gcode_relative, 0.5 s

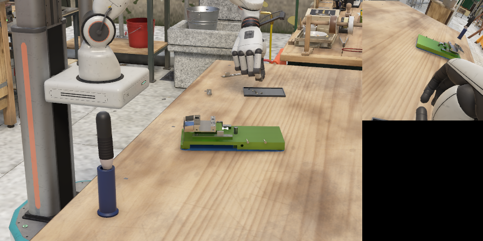R 623 109 824, 21 -6 -98, 1 -100 6, 1, tips 24 50 154, 26 83 157, 9 62 106, -14 57 93, -30 56 85. Base. Camera 951 -1918 1415, -27 90 -34, 96 29 0

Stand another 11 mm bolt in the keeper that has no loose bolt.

G91 G1 X-42.8 Y41.0 Z-8.9 A4.1 B8.3 C-17.4 S0.8
